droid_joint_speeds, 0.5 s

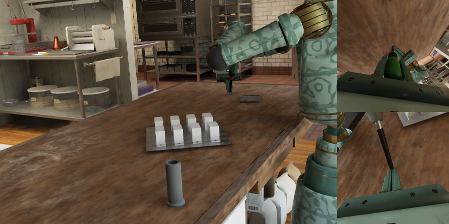R joints 69 30 -67 54 144 -109 112, 528 -176 83, -35 60 -72, 86 50 0, 2. L joints 77 16 -73 108 82 -88 -8, 473 -78 216, 30 -50 -81, 78 -35 51, 34. Torso joints 301. Base. Camera -202 1546 476, 52 -82 -25, -85 -52 -7

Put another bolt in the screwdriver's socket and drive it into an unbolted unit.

[0.00, 0.00, 0.00, 0.00, 0.00, 0.00, 0.00, 1.00, 0.00, 0.01, 0.00, 0.01, 0.01, 0.00, 0.00, 0.99, 0.000, 0.000, 0.000, 0.000]
